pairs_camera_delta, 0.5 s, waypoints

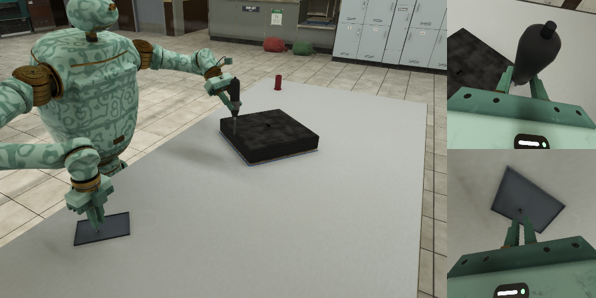R -345 198 850, 1 87 50, 50 -43 75, 11. L 41 -160 1128, 57 82 -12, -67 37 -64, 35. Base. Camera 1407, 0 -87 -50

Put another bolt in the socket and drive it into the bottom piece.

R: position x=+1 y=+14 z=+7 rotation rx=+0.1 ry=-1.5 rz=-0.7 | L: position x=+17 y=+7 z=+0 rotation rx=-0.1 ry=+0.0 rz=+0.0 grip=-9
